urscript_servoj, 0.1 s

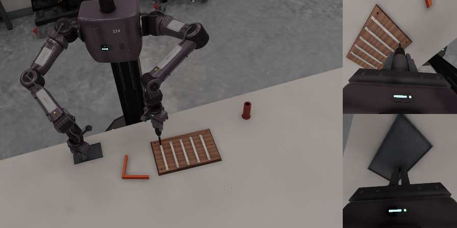R joints 64 36 -84 76 -75 -18 160, 515 -200 776, 2 0 -100, 55 83 1, 6. L joints 112 40 -125 106 -65 10 113, 473 197 925, 2 0 -100, -64 -77 -1, 31. Torso joints 742. Base. Camera 1642 324 2324, -66 -3 -75, 3 100 -7
servoj([1.1213, 0.6234, -1.4695, 1.3209, -1.3024, -0.3228, 2.7878]) # right
rq_move(240) # right
servoj([1.9529, 0.6944, -2.1901, 1.8444, -1.1308, 0.1708, 1.9747]) # left
rq_move(182) # left
set_torso([0.742])
set_base([0.000, 0.000, 0.0000])

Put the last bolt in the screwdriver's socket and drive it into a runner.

servoj([1.1181, 0.6374, -1.4663, 1.3461, -1.3068, -0.3271, 2.7986]) # right
rq_move(241) # right
servoj([1.9478, 0.6995, -2.1913, 1.8450, -1.1215, 0.1688, 1.9715]) # left
rq_move(255) # left
set_base([0.000, 0.000, 0.0002])
